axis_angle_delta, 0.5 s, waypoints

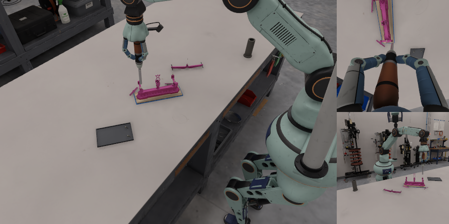R 600 181 257, 3 1 -100, -32 95 0, 22, tips 0 -25 145, 15 7 144, -14 6 144. Base. Camera -13 787 836, 42 -55 -73, -80 -60 -1

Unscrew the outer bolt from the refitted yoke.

position: 0.2 -0.2 -0.1; rotation: 0.03 0.01 -1.00 38.0; gripper: 0.7; thumb: -0.1 3.0 -1.7; index: -2.3 -1.9 -1.9; middle: 2.2 -2.0 -2.0
